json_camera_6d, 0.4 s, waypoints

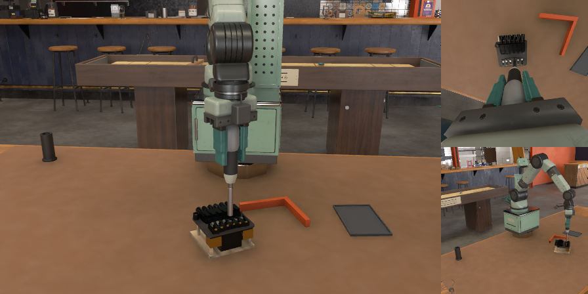R 20 19 868, 0 95 32, 85 -17 50, 35. Camera 502, 0 -95 -32
{"arm": {"position": [0.020, 0.019, 0.868], "rotation": [-0.531, -0.271, 0.803, 0.848, -0.173, 0.501], "gripper": 0.035}}

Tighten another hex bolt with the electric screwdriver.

{"arm": {"position": [0.007, 0.024, 0.863], "rotation": [-0.530, -0.271, 0.803, 0.848, -0.172, 0.502], "gripper": 0.000}}
